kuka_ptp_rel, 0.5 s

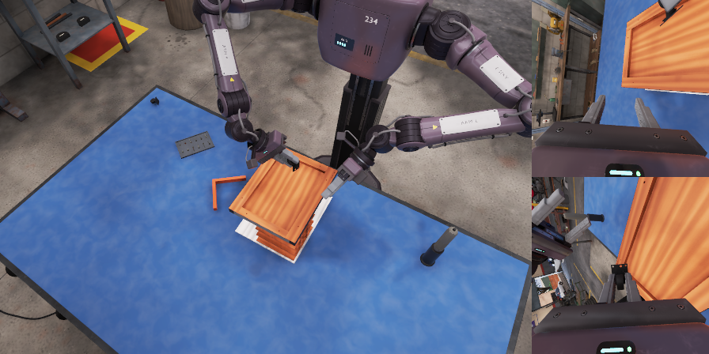R joints 104 31 -131 92 -19 48 -41, 456 -20 276, -35 66 -67, 34 -58 -74, 17. L joints 69 68 -94 128 -17 -40 19, 510 135 293, 73 -31 -61, -65 -3 -76, 53. Torso joints 842. Base. Camera 1048 315 1186, -45 -34 -83, -55 83 -4

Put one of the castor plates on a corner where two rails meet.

R: PTP_REL {A1 8.97, A2 0.24, A3 1.53, A4 13.24, A5 -24.67, A6 -14.21, A7 -34.13}
R: GRIP(0.4)
L: PTP_REL {A1 0.35, A2 0.10, A3 0.33, A4 0.24, A5 -0.87, A6 0.02, A7 0.67}
SET_torso({t1 -2.9})
